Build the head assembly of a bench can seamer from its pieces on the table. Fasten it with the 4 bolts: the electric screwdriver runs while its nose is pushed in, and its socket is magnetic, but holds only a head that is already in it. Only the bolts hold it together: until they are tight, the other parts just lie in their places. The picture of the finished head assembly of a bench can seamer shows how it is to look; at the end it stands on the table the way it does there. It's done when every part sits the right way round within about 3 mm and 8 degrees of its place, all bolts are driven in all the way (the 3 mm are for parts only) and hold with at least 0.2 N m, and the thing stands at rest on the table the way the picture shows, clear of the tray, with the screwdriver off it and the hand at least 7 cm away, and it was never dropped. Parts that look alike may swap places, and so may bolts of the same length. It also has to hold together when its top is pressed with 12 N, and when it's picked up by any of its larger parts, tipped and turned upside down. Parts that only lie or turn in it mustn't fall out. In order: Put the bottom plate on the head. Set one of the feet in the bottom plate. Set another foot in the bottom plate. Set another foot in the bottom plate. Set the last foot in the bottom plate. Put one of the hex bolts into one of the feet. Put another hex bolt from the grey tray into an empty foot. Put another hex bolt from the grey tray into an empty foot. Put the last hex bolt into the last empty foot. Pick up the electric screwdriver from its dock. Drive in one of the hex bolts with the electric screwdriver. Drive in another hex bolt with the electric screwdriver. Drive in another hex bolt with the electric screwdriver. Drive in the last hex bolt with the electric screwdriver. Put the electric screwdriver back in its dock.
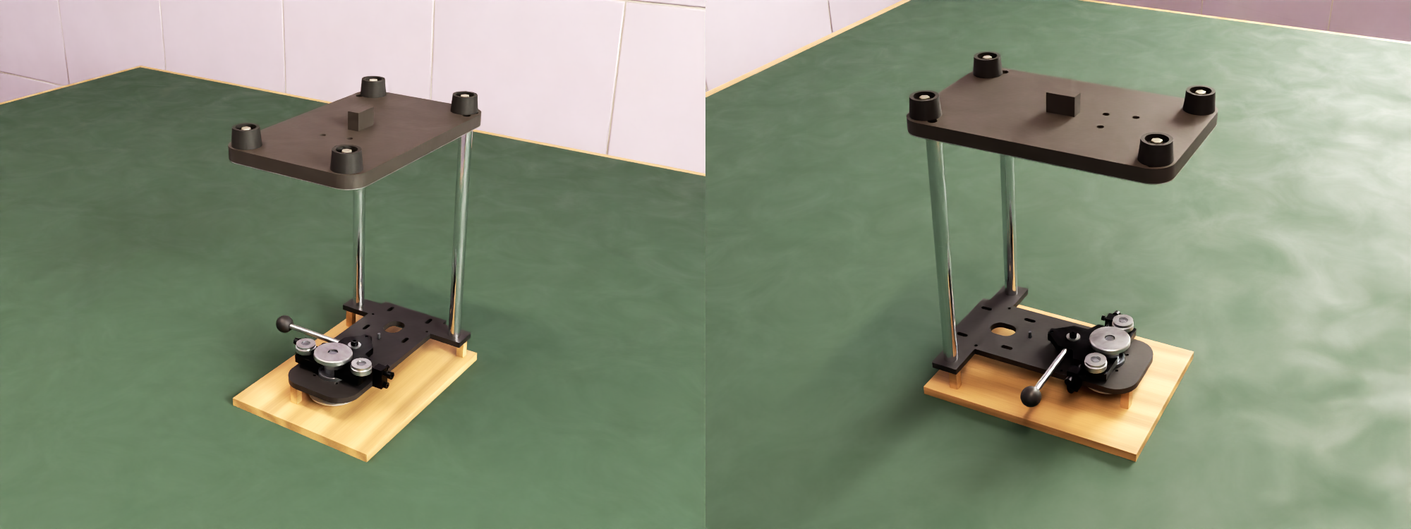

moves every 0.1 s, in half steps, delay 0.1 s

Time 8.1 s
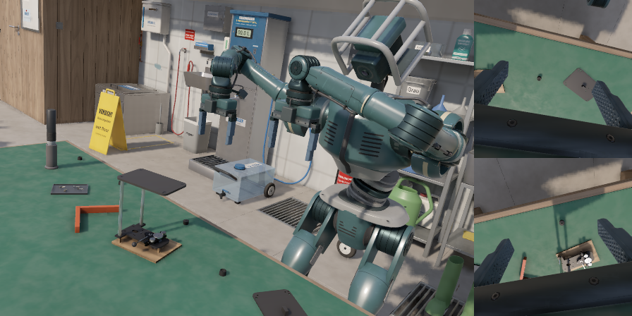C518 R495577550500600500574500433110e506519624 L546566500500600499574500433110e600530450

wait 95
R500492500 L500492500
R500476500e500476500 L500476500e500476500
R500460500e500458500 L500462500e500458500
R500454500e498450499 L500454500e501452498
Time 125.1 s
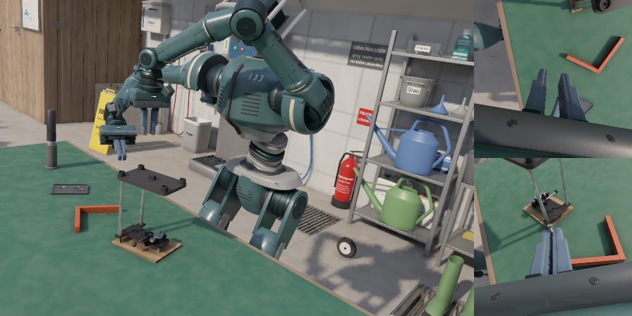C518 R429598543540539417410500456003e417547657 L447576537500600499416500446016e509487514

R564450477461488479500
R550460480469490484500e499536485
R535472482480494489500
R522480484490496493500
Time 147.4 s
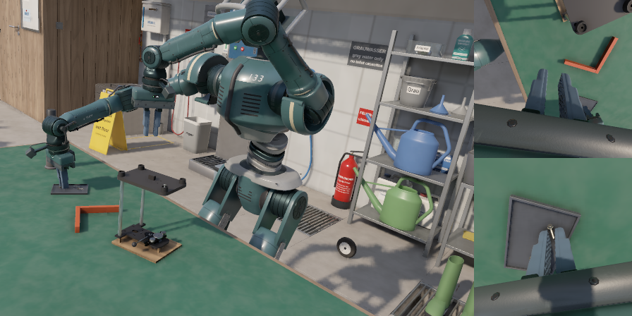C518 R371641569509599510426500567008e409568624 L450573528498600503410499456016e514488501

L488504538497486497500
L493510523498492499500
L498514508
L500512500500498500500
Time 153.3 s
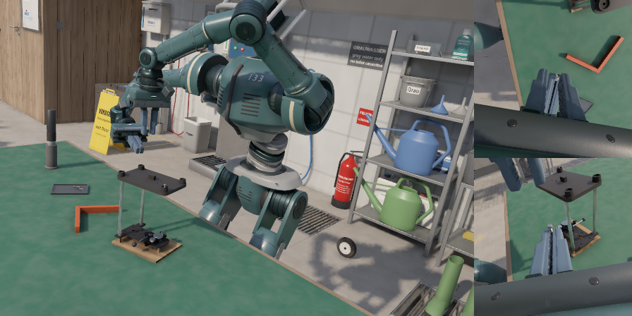C518 R442589540552522418416500446003e418554656 L447575537500600500416499446016e509489510

R520476483480500489500
R515482486488498492500
R510488489493498496500
R506490489495500496500
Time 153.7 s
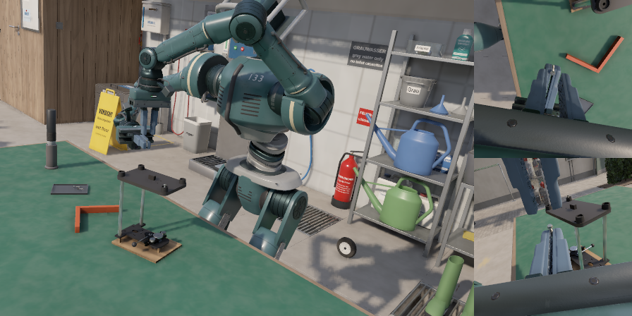C518 R447584537554503416416500446003e419562655 L447575537500600500416499446016e509489510

R504494493
R501496496498500499500
R501498498
hold
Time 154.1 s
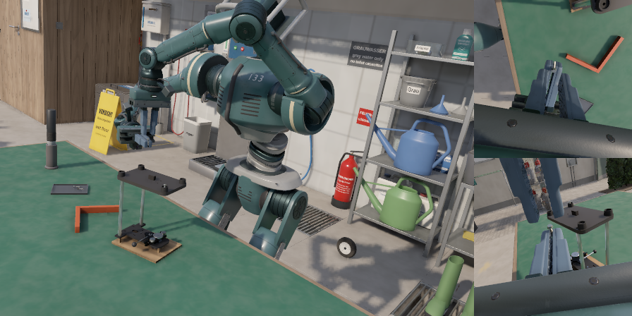C518 R448582535554500416416500446003e420564654 L447575537500600499416499446016e509489510

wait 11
L500506500
L497512501
L497516501
L500514500
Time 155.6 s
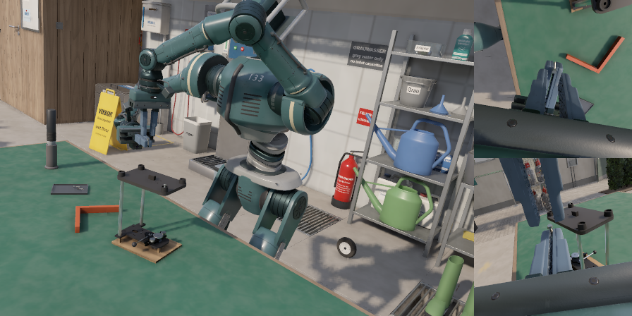C518 R448582535554500416416499446003e419564654 L446577537500600500416499446016e508489510

L502510501
L500508500
L500506500
L500504500
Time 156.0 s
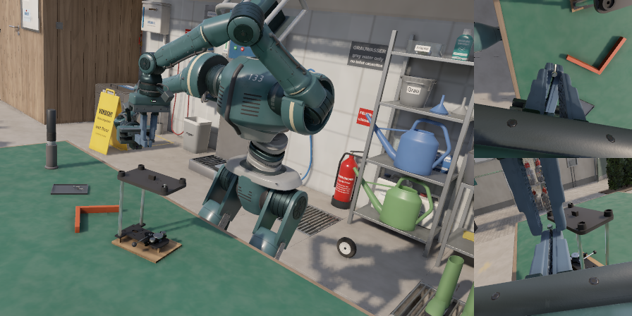C518 R448582535554500416416499446003e419564654 L446579537500600499416500446016e507490510

L500502500
hold
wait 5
L500500500500500500484
hold
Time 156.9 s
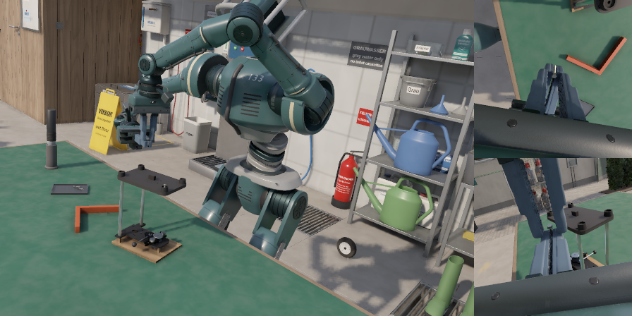C518 R448582535554500416416499446003e419564654 L446580537500600500416499446016e507490510

hold
hold
hold
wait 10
R500500500500500500515
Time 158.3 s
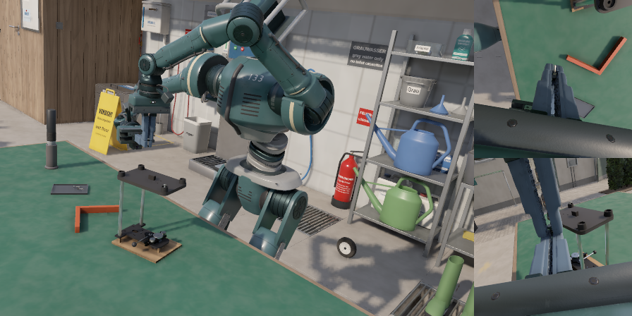C518 R448582535554500416416499446003e419564654 L446580537500600500416499446006e507490510

R500500500500500500510
hold
R494502513505500504500
R482504530512500508497
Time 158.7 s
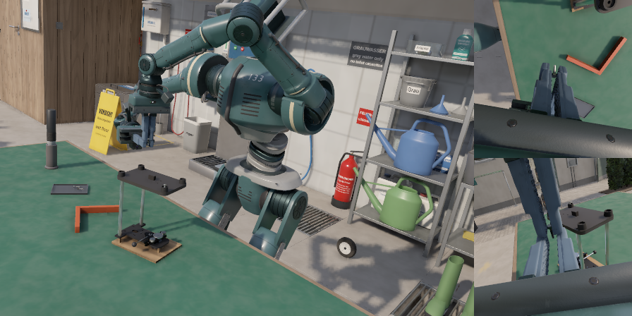C518 R448583535554500416416499446013e419564654 L446580537500600500416499446006e507490510

R469512543525502514500 L500494500
R461524544539504523500 L500486500500502500500
R456532538546506527500 L504476493502506501500
R455536534550506529500 L511470485503510503500
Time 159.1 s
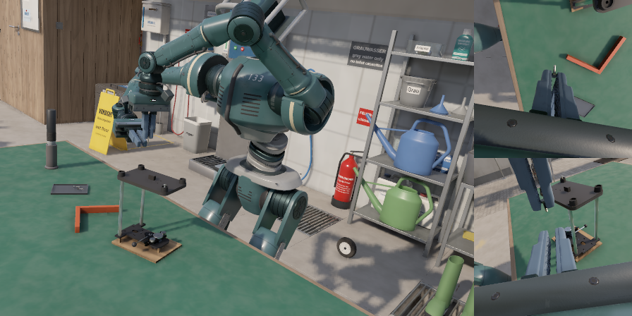C518 R441586544550526418415499448009e418548659 L446578537500600500415500447006e507490510

R455540530552506529500 L526478464505520504500
R455540528552508527500 L544492443510530503500
R454540525552508527500 L552504429511536504500
R452538525554508528500 L556510423511538504500
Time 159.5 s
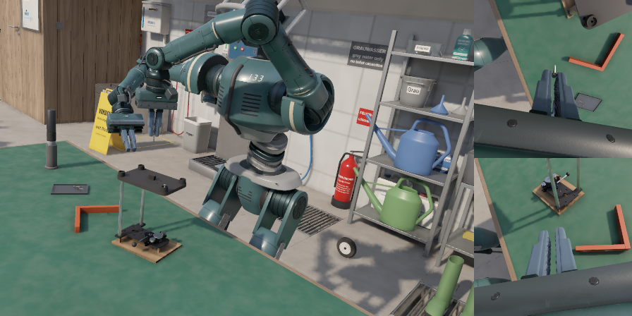C518 R431595550537564433412500452009e418541660 L453574528497600506407499463006e515487500

R449538528555512526500 L558510424512540502500
R448538530553514525500 L562510425513540500500
R448538530553518523500 L564510424513538500500
R447538529552524521500 L562512423513538500500
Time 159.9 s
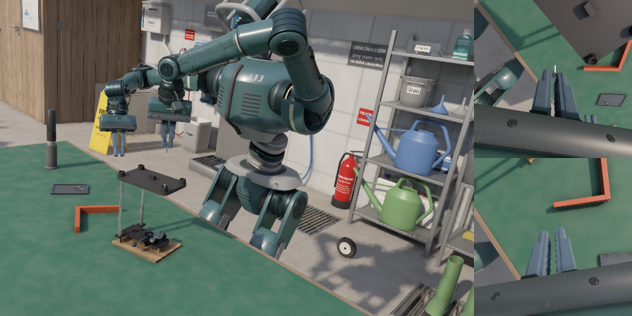C518 R420603556517591461409500459009e415550654 L466576511498599516400500492006e530492481

R447538529550532516500 L556514432511534499500
R450540530545538510500 L545516445509528499500
R452540531540544507500 L533516462507522498500
R453538529533548502500 L523518474505516497500
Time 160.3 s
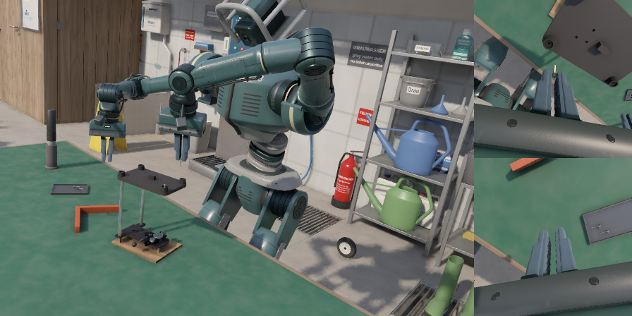C518 R408611562501600493401500484009e411560642 L478579498503597524401499515006e544500469

R456536526525552500500 L513518485503510499500
R457534524518556497500 L504518493
R459532523511558499500 L500514500
R462530519506558500500 L499512502
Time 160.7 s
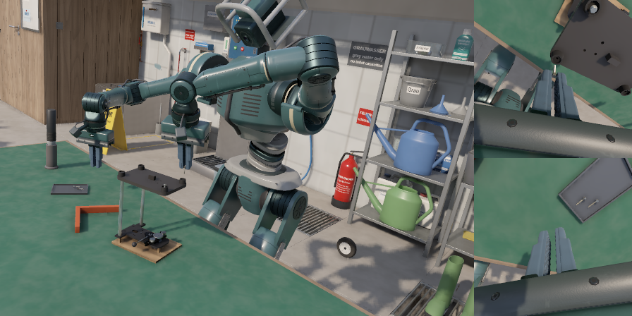C518 R398619567503600509403500525009e410564637 L480583495505597525402500522006e546504467

R463530517503558499500
R463528516501558498500
R464528514503558499500 L498500499
R466530514503558499500 L498500499500502500500
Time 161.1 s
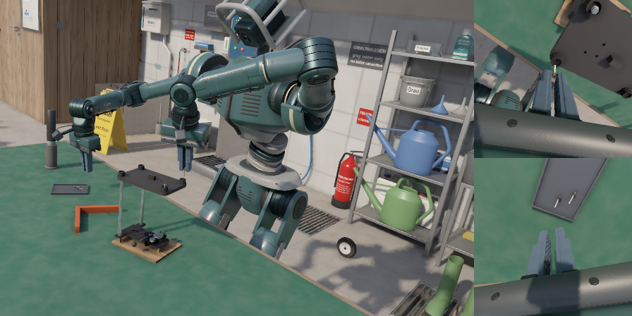C518 R390625571508599510423500564009e411566637 L480584495505597525402500521006e546504467

R469532511500554500500
R474532509500546500500 L500500500
R484530505500534500500
R491530503500522500500
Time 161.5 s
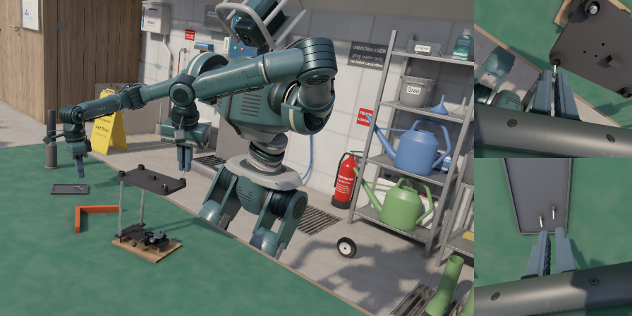C518 R384632573512599507452500588009e412568636 L480584495506597525403500522006e545505467

R496526501500514500500
R500522500502508501500
R500512500500504500500
hold
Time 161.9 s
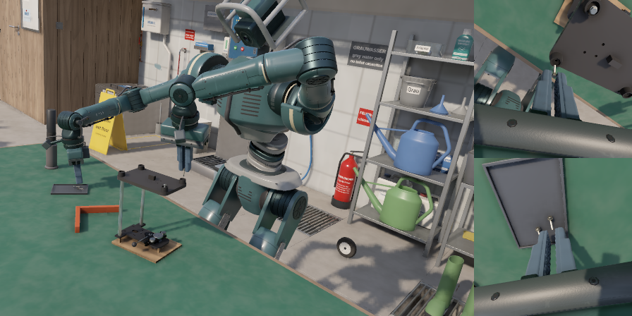C518 R383637573513599506461500592009e413570635 L480584495506597525403500522006e545505467

hold
R500500500
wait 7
L500502500
L500506500
L500510500
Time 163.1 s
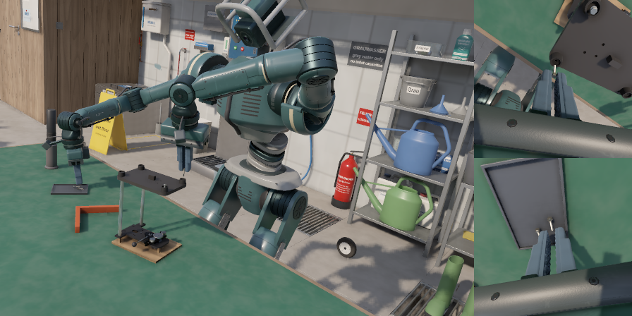C518 R383638574513599505461500592009e413571635 L480585495506597525403500522006e545505467

L498510499
L497508501
L499506502
L500506500
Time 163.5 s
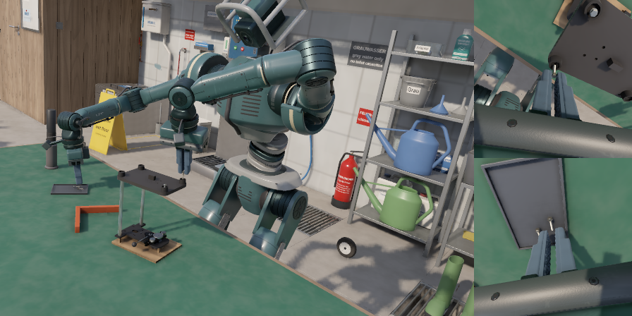C518 R383638574513599505461500592009e413571635 L479586495506597525403500522006e545505466

hold
L500502500
L500502500
hold
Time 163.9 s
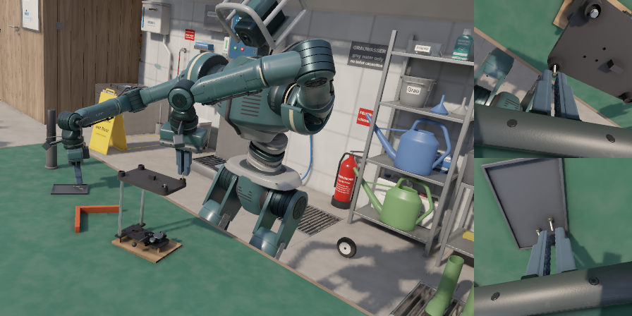C518 R383638574513599505461500592009e413571635 L479587495506597525403500522006e544506466

L500502500
hold
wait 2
L502500501
hold
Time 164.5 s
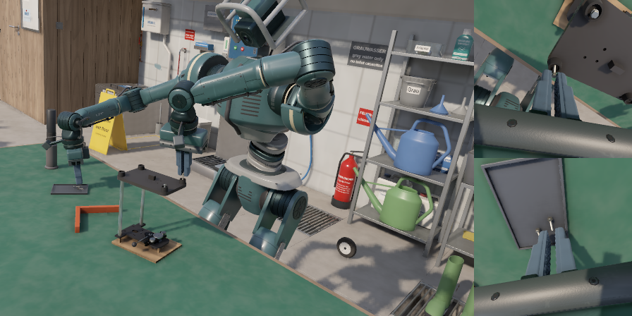C518 R383638574513599505461500592009e413571635 L479588495506597525403500522006e544506466

L499500502
hold
L496500501
hold
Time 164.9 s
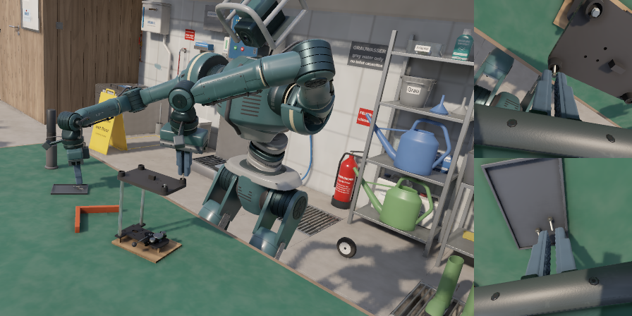C518 R383638574513599505461500592009e413571635 L480588495506597525403500522006e544506466

L499500497
hold
L501500496
hold
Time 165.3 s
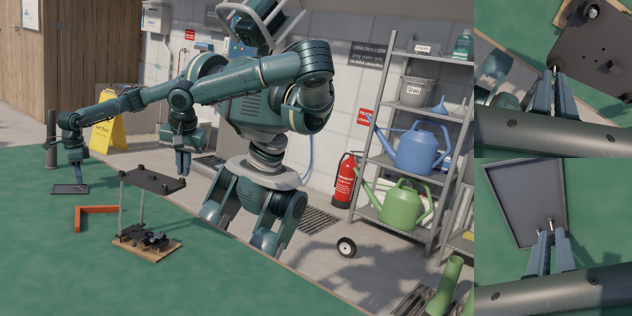C518 R383638574513599505461500592009e413571635 L479588495506597525403500522006e544506466

L503502499
L504502499
L504500501
L501500503
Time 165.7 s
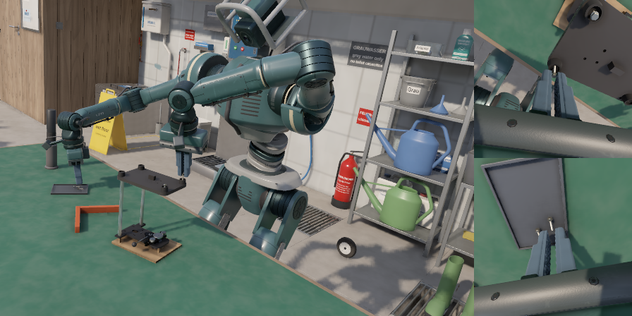C518 R383638574513599505461500592009e413571635 L480588495506597525403500522006e544506466

L499500504
L497500503
hold
L498500499
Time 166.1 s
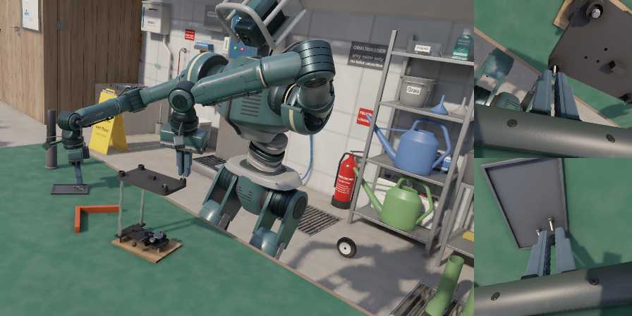C518 R383638574513599505461500592009e413571635 L480588495506597525403500522006e544506466

hold
hold
L500502500
hold
hold
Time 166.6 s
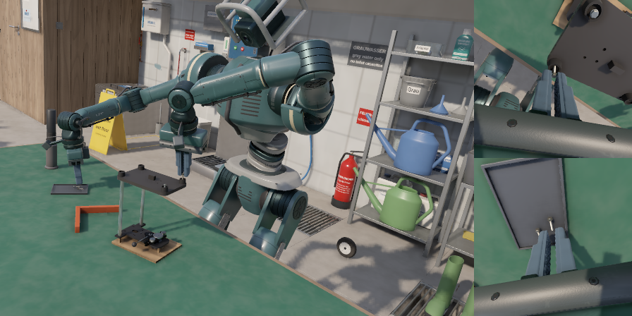C518 R383638574513599505461500592009e413571635 L479588495506597525403500522006e544506466

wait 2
L500502500
L500504500
L501506498500498500500
hold
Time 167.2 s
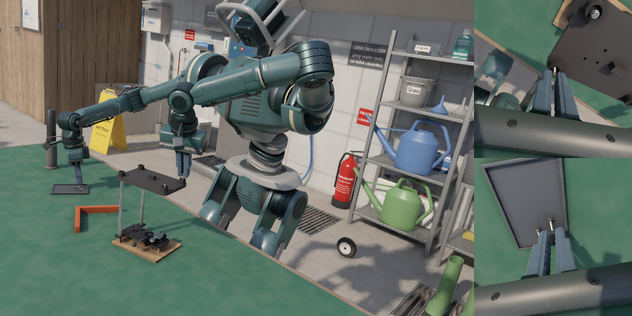C518 R383638574513599505461500592009e413571635 L479589495506597525402500522006e544506466

L501504498
hold
L502502501
hold
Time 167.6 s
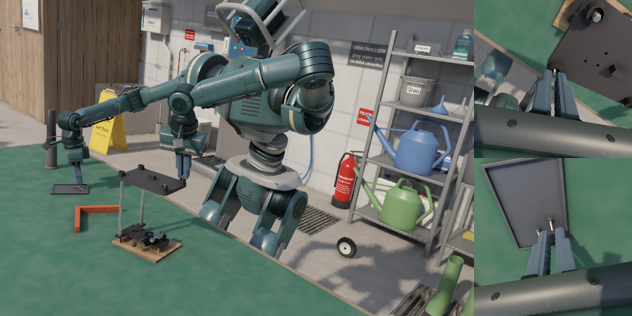C518 R383638574513599505461500592009e413571635 L479589495505597525402500521006e544507466

L501502503
L499502502
hold
hold
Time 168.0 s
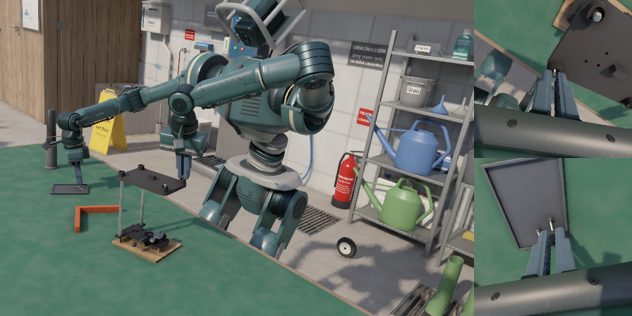C518 R383638574513599505461500592009e413571635 L479590495505597525402500521006e544507466

L500500500
hold
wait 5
L500500500500500500514
L500500500500500500510
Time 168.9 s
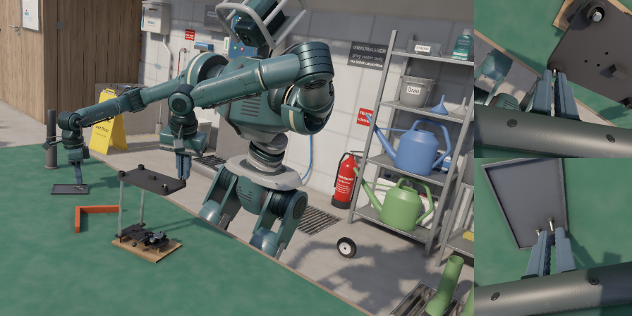C518 R383638574513599505461500592009e413571635 L479590495505597525402500521006e544507466

hold
hold
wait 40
R500502500500504500500 L501496498
R499508497500510500500 L499486496
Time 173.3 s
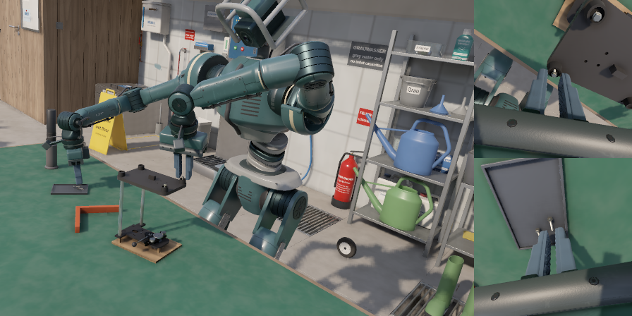C518 R383638574513599505461500592009e413571635 L479590495505597525402500521016e544507466

R497512495500512500500 L497472497497496501500e506480508
R499512497 L492460499496492501500
R500510500 L479454514494484500500
R501510503 L459458542491472501500
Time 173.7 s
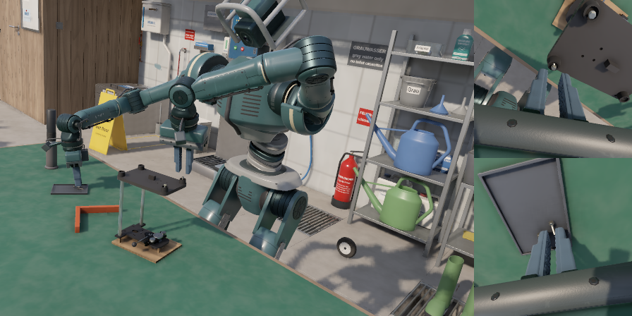C518 R382640573514599505467500595009e413572634 L479584495504597523402500519016e545503467

R500508500 L445468566489464501500
R500506500 L441478578487462500500
R500504500 L441484580487462500500
L441488580488462498500
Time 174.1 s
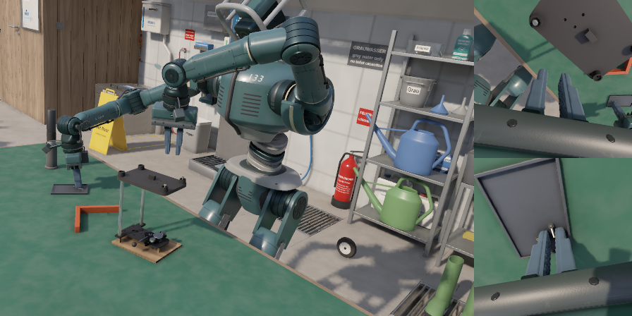C518 R382641573513599505467500595009e413572634 L468577507499599516400500494016e535495477

R500502500 L440490582488462498500
L442490582488462498500
L448490576490464497500
L455492563492470498500
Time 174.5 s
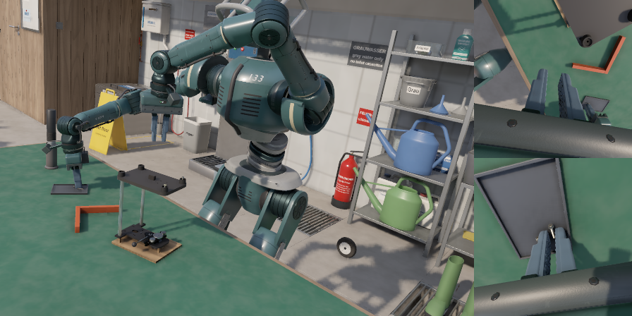C518 R382641573513599505467500595009e413572634 L455575524498600506406500466016e519488494

L465496550494476498500
L476500534494482498500
L484506522496488499500
L493514508498494499500
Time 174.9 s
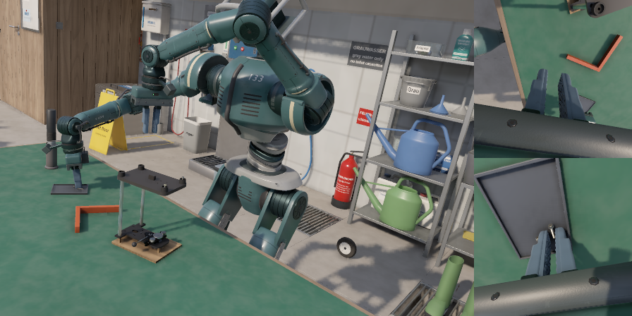C518 R382641573513599505467500595009e413572634 L448574536499600500414499449016e510488508

L497514501
hold
L500502500500500500500
hold
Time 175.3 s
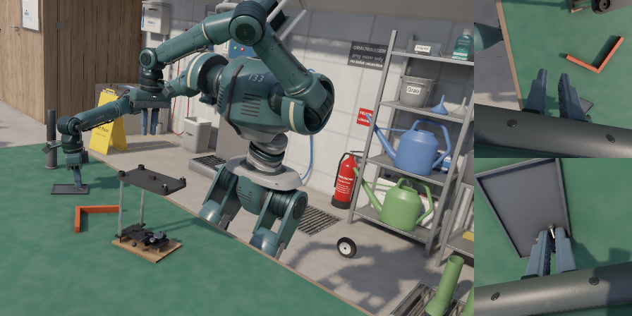C518 R382641573513599505467500595009e413572634 L447576537500600499415499447016e508489509

hold
hold
R500502500500502500497
hold
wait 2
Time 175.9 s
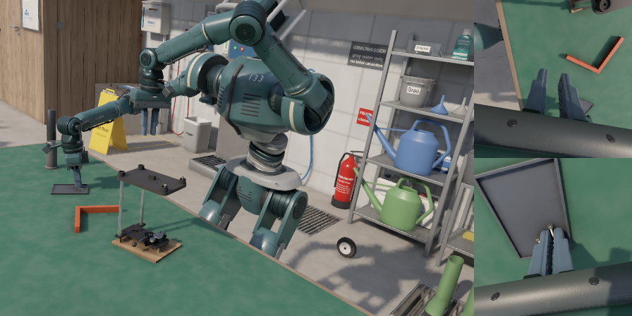C518 R382641573513599505468500595003e413572634 L447576537500600499415499447016e508489509

hold
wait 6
R502500501500498500500
R503482499500492500500
R501460498500482500500
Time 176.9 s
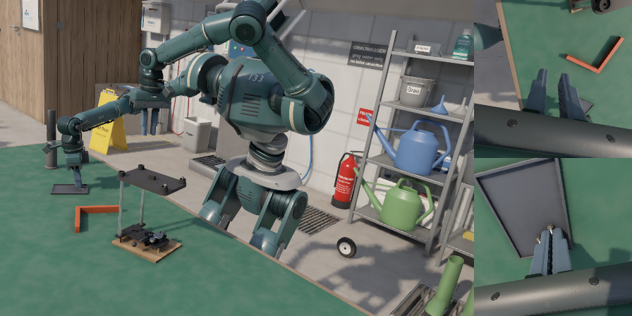C518 R383641573513599505467500594003e413572634 L447576537500600499415499447016e508489509

R508448496499468502500
R517448493499452504500
R525456487496444505500
R528462484496442505500
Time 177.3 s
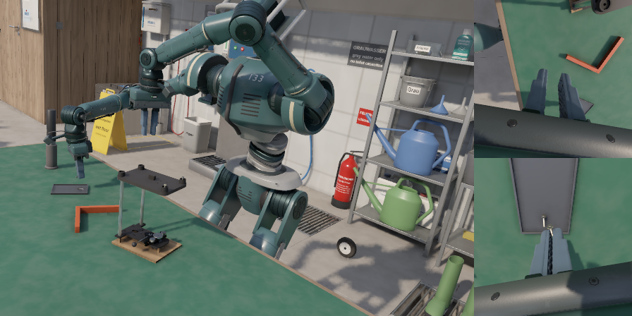C518 R385630572509599507442500581003e412568636 L447576537500600499415499447016e508489509

R534470486496440505500
R535474484494440504500
R535474482493442502500
R536474480493442502500
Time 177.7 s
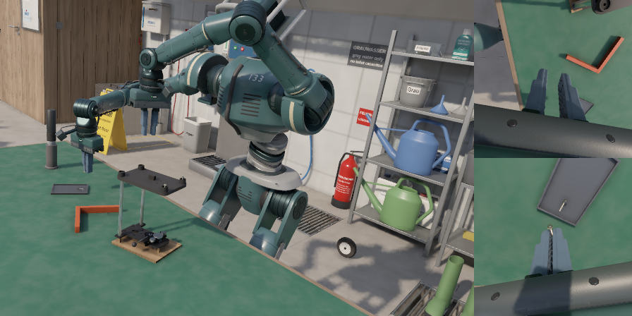C518 R393624568502600506412499548003e411566638 L447576537500600499415499447016e508489509

R538476479491442501500
R539478477489442503500
R541478476485442501500
R546474475481444500500
